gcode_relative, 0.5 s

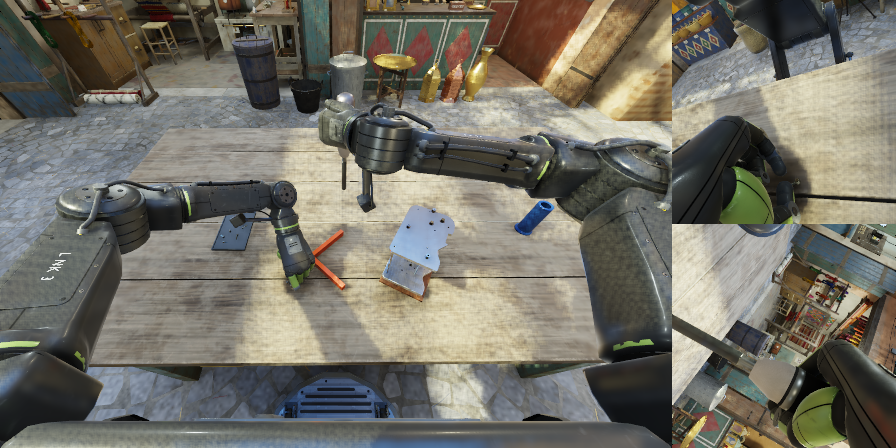R 586 -31 320, 88 -35 -31, 34 94 -9, 0, tips 15 42 122, 21 48 124, 4 46 122, -12 47 122, -27 89 109. L 385 118 8, -12 11 -99, 88 48 -5, 0, tips 18 -36 106, 18 -58 107, 6 -44 69, -10 -40 61, -21 -40 56. Base. Head 0 50. Camera 101 0 577, 64 0 -77, 0 -100 0

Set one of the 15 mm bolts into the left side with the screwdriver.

T2 G91 G1 X-0.4 Y1.0 Z-13.0 A0.0 B0.0 C0.0 S1.9
T2 M100 (thumb) 0.0 0.8 1.0
T2 M100 (index) 0.1 -0.9 1.0
T2 M100 (middle) 0.1 -0.1 3.8
T2 M100 (ring) 0.1 -0.1 3.9
T2 M100 (little) -0.1 0.3 3.3
